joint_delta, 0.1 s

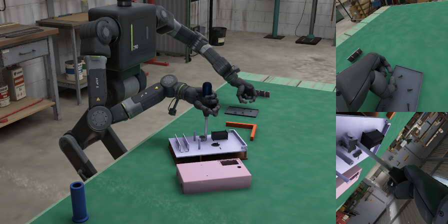R joints 14 23 -42 120 -41 -66 -32, 491 -179 177, 71 -70 -10, 69 71 -14, 0, tips 16 48 122, 23 59 124, 5 52 124, -10 37 75, -23 36 73. L joints 28 59 -52 111 14 -70 114, 462 331 35, 28 -23 -93, -62 -78 1, 2, tips 17 -35 107, 18 -60 108, 7 -44 74, -10 -40 66, -22 -39 60. Torso joints 308. Base. Camera 1029 -1446 719, -46 81 -37, 87 49 -1

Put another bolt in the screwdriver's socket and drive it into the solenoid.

R503497501515503486488501t500505498i500498500m500497498r500504491l501503487 L499500500501499500501500t500500500i500500500m500500500r500500500l500500500 B500500500
